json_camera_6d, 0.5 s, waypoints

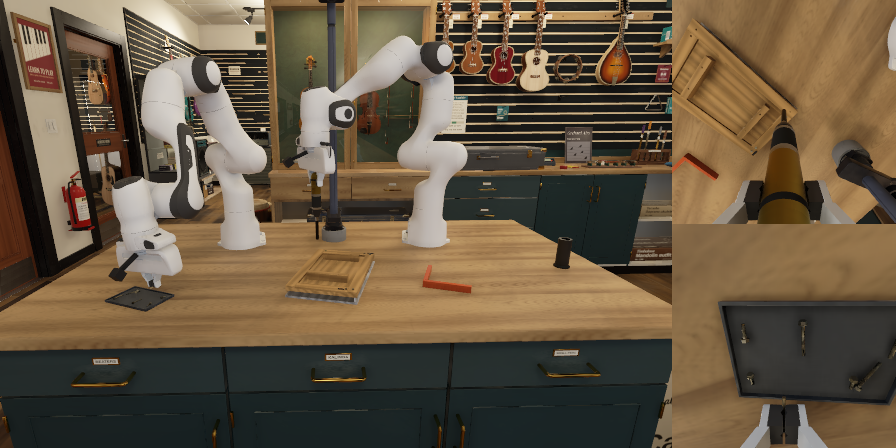R -497 159 1038, 10 95 29, -92 -3 39, 2. L -64 -136 1215, 0 97 26, -48 -22 85, 31. Camera 463, -1 -97 -26
{"right": {"position": [-0.497, 0.159, 1.038], "rotation": [-0.381, 0.307, -0.872, -0.919, -0.027, 0.392], "gripper": 0.002}, "left": {"position": [-0.064, -0.136, 1.215], "rotation": [-0.880, 0.125, -0.459, -0.476, -0.224, 0.851], "gripper": 0.031}}

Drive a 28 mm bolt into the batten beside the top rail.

{"right": {"position": [-0.400, 0.100, 1.063], "rotation": [-0.474, 0.700, -0.535, -0.670, 0.108, 0.735], "gripper": 0.000}, "left": {"position": [-0.152, -0.170, 1.140], "rotation": [-0.892, 0.116, -0.437, -0.452, -0.236, 0.860], "gripper": 0.000}}
